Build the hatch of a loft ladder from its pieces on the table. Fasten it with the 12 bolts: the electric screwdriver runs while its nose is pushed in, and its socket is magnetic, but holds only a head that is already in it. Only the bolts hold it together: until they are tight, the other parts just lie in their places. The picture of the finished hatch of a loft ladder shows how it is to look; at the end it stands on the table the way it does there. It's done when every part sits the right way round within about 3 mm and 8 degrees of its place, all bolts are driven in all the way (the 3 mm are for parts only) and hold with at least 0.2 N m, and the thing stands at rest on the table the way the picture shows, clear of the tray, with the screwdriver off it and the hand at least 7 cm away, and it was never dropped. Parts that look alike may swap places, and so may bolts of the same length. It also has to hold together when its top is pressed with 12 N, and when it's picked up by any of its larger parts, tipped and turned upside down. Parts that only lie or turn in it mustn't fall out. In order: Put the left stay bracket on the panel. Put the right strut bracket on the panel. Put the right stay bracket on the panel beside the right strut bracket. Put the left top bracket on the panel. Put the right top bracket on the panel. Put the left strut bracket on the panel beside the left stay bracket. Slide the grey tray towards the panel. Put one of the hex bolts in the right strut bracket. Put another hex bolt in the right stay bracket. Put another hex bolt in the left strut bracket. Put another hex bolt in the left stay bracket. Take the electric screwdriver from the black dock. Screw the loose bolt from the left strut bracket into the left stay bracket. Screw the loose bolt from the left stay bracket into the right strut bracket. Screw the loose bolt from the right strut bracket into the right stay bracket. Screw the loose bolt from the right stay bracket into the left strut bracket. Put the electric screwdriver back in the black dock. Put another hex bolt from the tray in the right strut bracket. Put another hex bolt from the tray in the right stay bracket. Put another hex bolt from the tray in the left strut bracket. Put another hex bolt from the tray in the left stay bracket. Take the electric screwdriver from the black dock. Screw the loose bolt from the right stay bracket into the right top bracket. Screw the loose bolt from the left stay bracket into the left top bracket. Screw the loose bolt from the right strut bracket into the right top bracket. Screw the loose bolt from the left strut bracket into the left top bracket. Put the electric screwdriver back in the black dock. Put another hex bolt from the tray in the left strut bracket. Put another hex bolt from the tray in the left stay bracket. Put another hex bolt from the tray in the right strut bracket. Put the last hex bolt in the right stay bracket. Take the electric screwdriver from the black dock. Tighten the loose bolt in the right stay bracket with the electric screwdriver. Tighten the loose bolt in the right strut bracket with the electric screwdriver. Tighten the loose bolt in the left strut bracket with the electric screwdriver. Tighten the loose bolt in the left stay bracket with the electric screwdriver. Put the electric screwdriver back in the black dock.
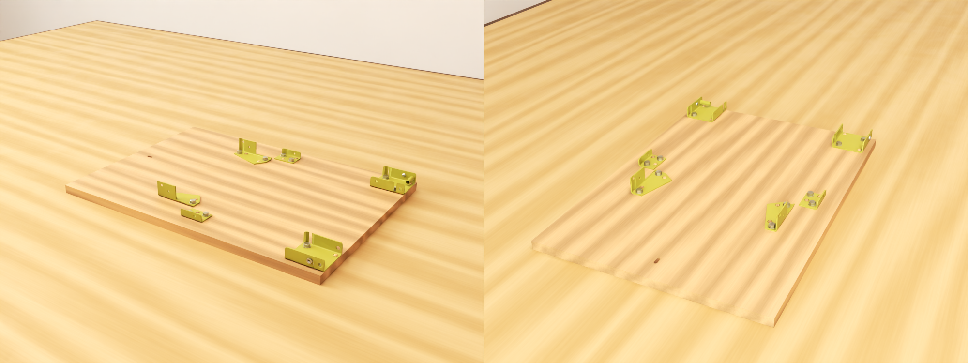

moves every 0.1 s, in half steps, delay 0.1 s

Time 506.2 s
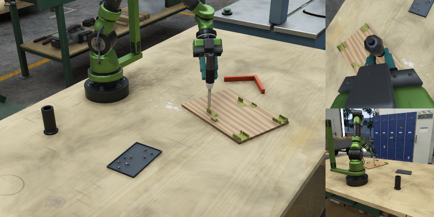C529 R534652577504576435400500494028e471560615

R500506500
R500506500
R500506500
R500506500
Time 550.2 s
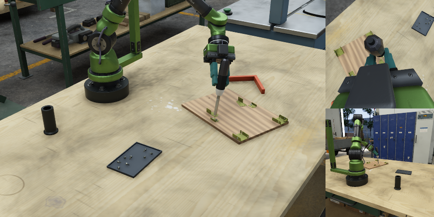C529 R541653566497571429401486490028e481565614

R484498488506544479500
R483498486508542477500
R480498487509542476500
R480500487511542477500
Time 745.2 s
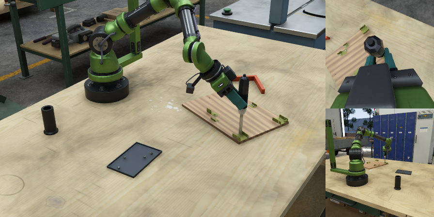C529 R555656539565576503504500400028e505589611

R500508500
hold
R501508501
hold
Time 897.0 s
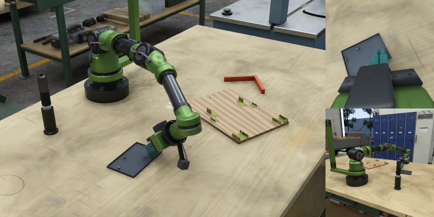C529 R485680518453570554575500566006e485623558

R540466524491458492500
R551470531491448489500
R558480535493442488500
R561490535494440486500
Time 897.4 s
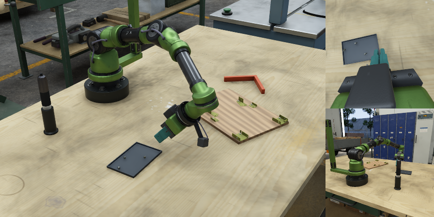C529 R493673523444575535553500585006e496608572

R561498535495440485500
R561502535498440484500
R559502533498440484500
R558504535499442483500
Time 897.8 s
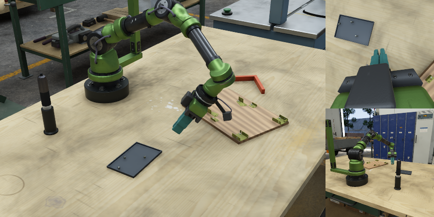C529 R506672531444583506509500600006e501595589

R558502538502442483500
R561502540505440486500
R561502540505440486500
R559502542508442486500
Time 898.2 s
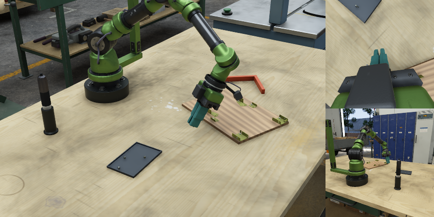C529 R519673539457589484465500594006e500585601

R561502546509442487500
R561502549511442488500
R560502550512442490500
R560502550514442491500
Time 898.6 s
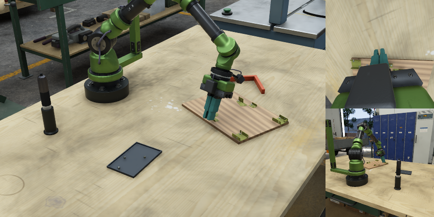C529 R532674549476594475427500569006e496579607

R561500552514442491500
R561500552515442492500
R560500553515440495500
R557502556517440497500
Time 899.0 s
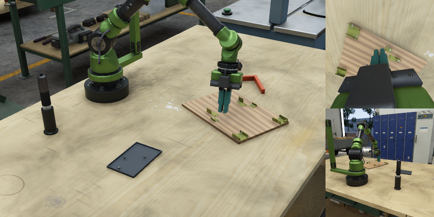C529 R546674560493597478405500530006e493576607

R554504556517442499500
R553508558516442501500e509516478
R553516561516442501500
R553520561516444504500
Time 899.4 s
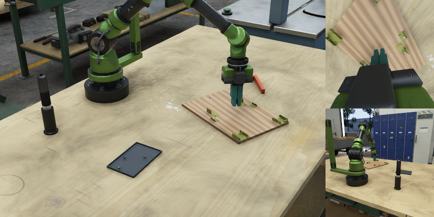C529 R558675573501599489401499485006e495578603

R544522552513452504500
R534520540510462504500
R519514523506478503500
R507506510501490501500
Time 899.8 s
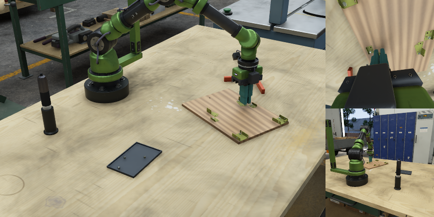C529 R568679584500600499413500451006e500586601

hold
hold
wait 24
R500504500
R499510501
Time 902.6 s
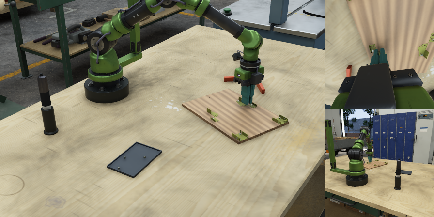C529 R569680585500600500415500447006e501587601

R499510501
R501506501
R501504501
R500504500
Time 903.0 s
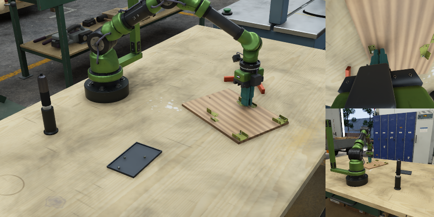C529 R569682586500600500415500447006e502587601

R500504500
hold
R501502499
R500504497
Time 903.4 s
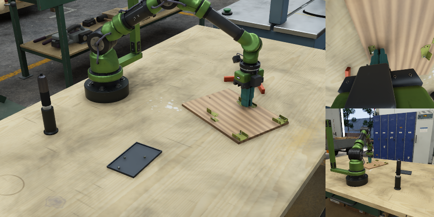C529 R569682586500600500415500447006e502588601

hold
hold
R500502500
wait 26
R500500500500500500514
R500500500500500500505
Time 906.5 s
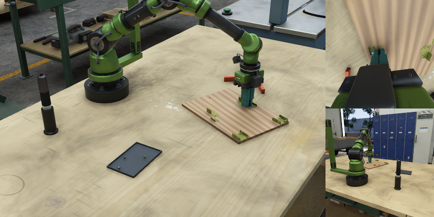C529 R569683585500600500415500447006e502588601

hold
hold
hold
hold
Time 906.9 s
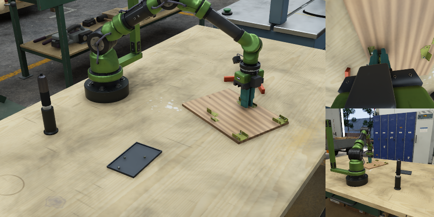C529 R569683585500600500415500447011e502588601

hold
R500498500
hold
R500492500
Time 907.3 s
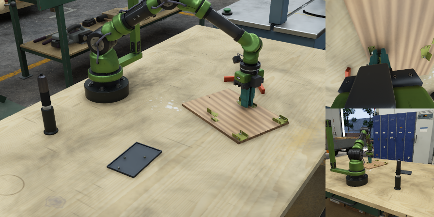C529 R569682585500600500415500447011e502588601

R499484499
R494476492500508500500
R485470481499520499500
R473472467499536499500
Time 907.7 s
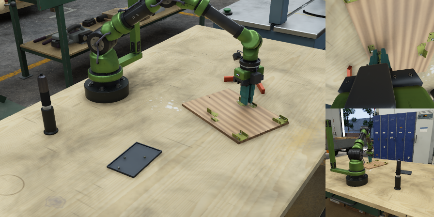C529 R568679584500600500413500451011e501586601

R463476454499550499500
R456484448496558499500
R453492448494560500500
R450496448496562502500
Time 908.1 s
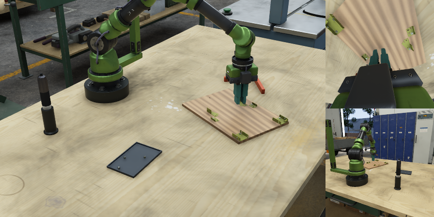C529 R559674574500600497401500487011e496580601

R450496448497562500500
R450498448496562502500
R449500449496562502500
R449500452496562502500
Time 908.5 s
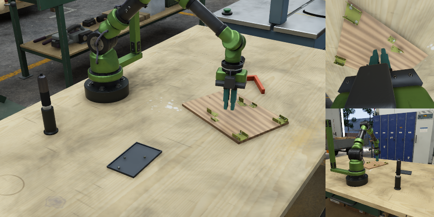C529 R548673563498600495406500534011e492577600

R449498452496562502500
R448498454496562504500
R446498458496562504500
R449500461497560503500
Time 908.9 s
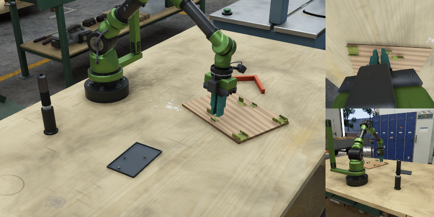C529 R537673552493600494432500574011e490576600

R449500461497560503500
R449500461499562504500
R451500462499562504500
R452500463499562504500
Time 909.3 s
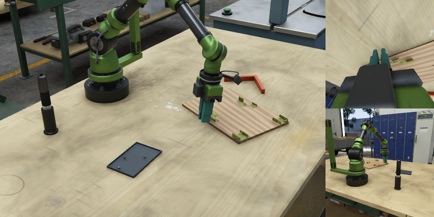C529 R526673544488599497473500596011e490576598

R451500465499562504500
R451500465500562506500
R451500465502560504500
R448500465502560504500
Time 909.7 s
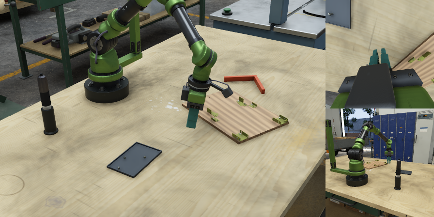C529 R515673536485599503521500598011e491578594

R448498468502562504500e492508471
R449496469502562504500
R448498471502562504500
R451500470503562503500
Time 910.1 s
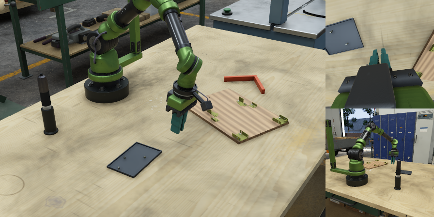C529 R504673529485598512563500578011e489580588

R452498469503560503500
R452500469503560503500
R452504469504562501500
R452510469504562501500
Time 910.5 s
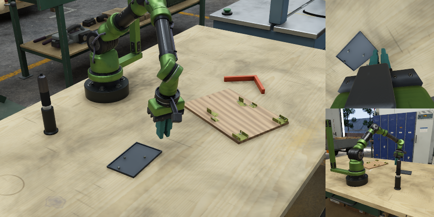C529 R493673522491598520591500540011e487584582

R455516469504560501500
R460522473503554500500
R465522476503546500500
R477516484501530501500
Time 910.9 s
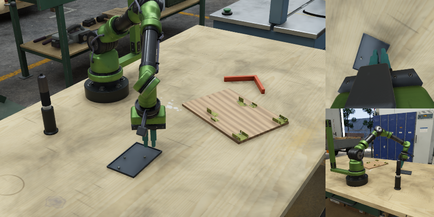C529 R483676516501597525600500498011e485589573

R490508493500514500500
R496502499
hold
R500500500500500500500
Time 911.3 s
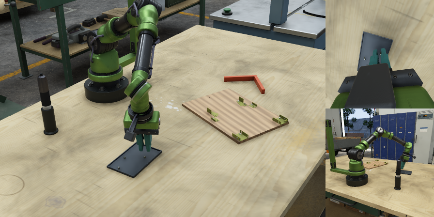C529 R481678514504597525599500487011e484591571

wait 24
R500502500503500500500
R500502500510500498500
R500504500521502498500
R499506499531502496500
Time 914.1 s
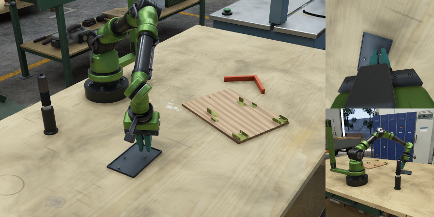C529 R481678514504596529599500487011e483592569

R497508497538502495500
R499508499544500494500
R499510499542500496500
R499510499538502495500
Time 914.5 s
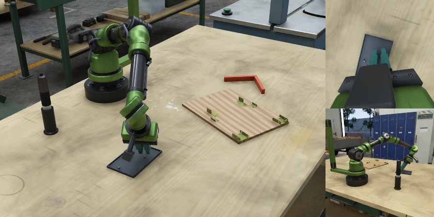C529 R481680514507584554599500487011e475605556

R501510499530502495500
R501510499517502497500
R500508500507502498500
R500506500
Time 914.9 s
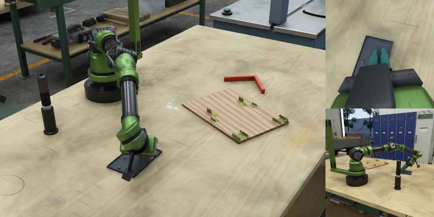C529 R481682513510570570599500486011e465622548

hold
R500504500
hold
hold
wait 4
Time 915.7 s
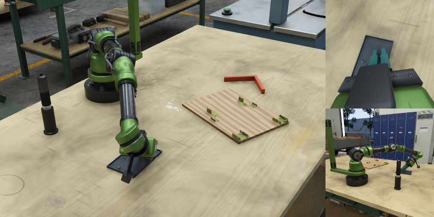C529 R481682513511569571599500485011e464624547

hold
hold
hold
R501504501
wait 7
R500504500500500500489
hold
hold
hold
hold
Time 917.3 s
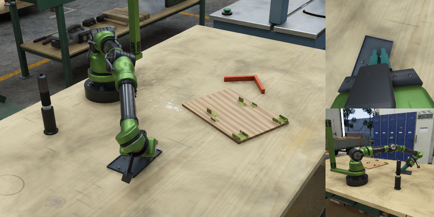C529 R481682513511569571599500485011e464624547

hold
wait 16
R500502500
R500496500
R501488501499498501500
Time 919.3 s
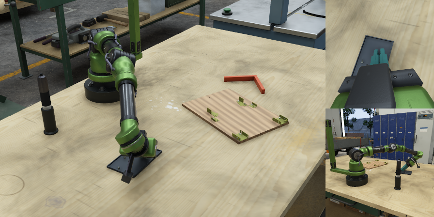C529 R481682513511569571599500485006e464624547

R510478504497492500500e504476504
R524468512494482500500
R539464520492468500500
R556466531486454500500
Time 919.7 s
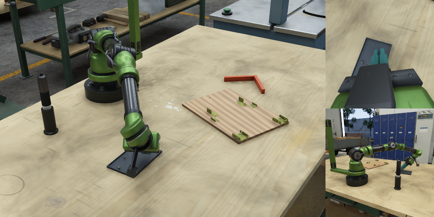C529 R483678515506571570600500492006e466619549

R565474536484446499500
R570484536483442498500
R572494537483440495500
R569498540484440491500
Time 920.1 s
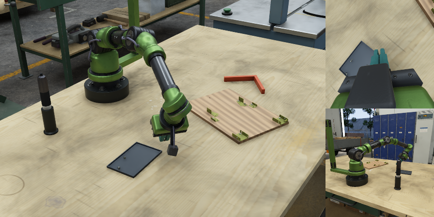C529 R497672522481579559595500531006e481608559

R566500543485442489500
R567500546485442489500
R568502547487440488500
R569504546490440485500
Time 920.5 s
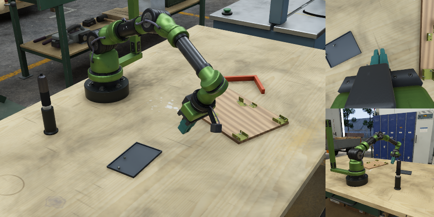C529 R512672531465586536572500569006e492598573

R568504544491440483500
R569502546492440485500
R571502550494442483500
R571502550495442482500
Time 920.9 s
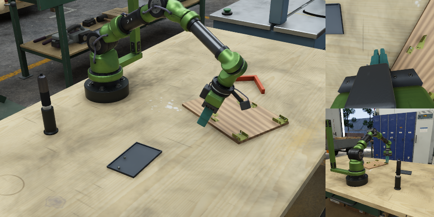C529 R527673541464592513533500594006e497591586

R570500552498440482500
R568500553501440482500
R568500553504442481500
R567502554505442483500
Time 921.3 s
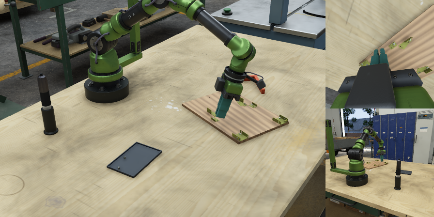C529 R542673553475597497488500599006e498586595

R567504557507440484500
R567506560509440484500
R567508563509440484500
R564514563511442485500
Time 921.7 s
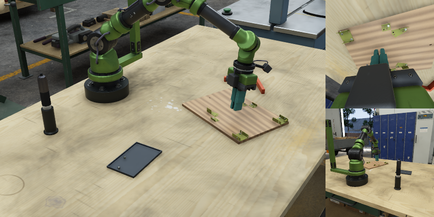C529 R557674566490599494446499584006e498585598

R560518562512444487500e512522490
R551522551512452490500
R537522537510466493500
R521514522506480497500
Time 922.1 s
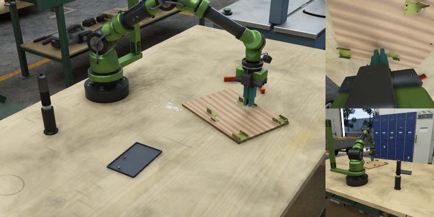C529 R570678578500600500416500554006e501589597

R510504510
R503502503501498499500
hold
R500500500500500500500
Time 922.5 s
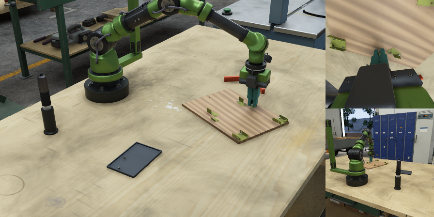C529 R573680582502600503411500546006e503591597

hold
hold
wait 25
R500506500
R503510500
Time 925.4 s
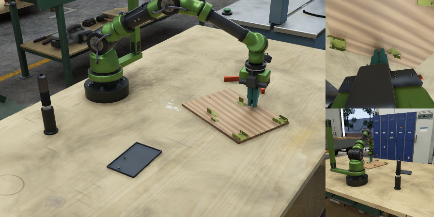C529 R573680582502600503411500546006e503591597

R503510500
R501506501
R500504500
R500504500
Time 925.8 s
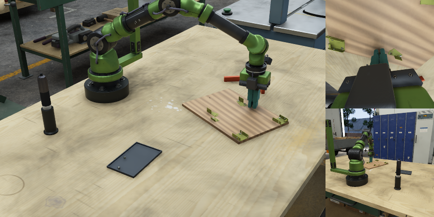C529 R573682582502600503411500546006e503592597

hold
R499502499
R499504499
hold
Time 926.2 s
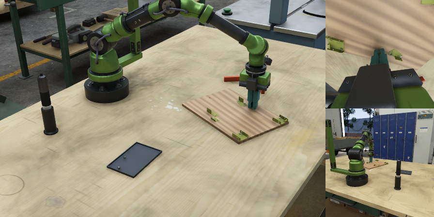C529 R573682582502600503411500546006e503592597

R500502500
hold
hold
hold
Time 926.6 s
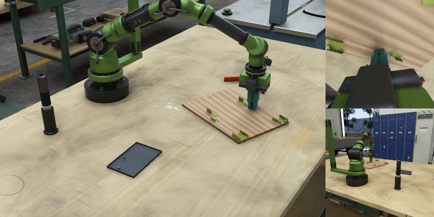C529 R573683581502600503411500546006e504593597

hold
hold
hold
hold
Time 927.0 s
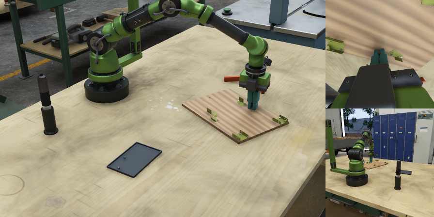C529 R573683581502600503411500546006e504593597

hold
hold
hold
hold
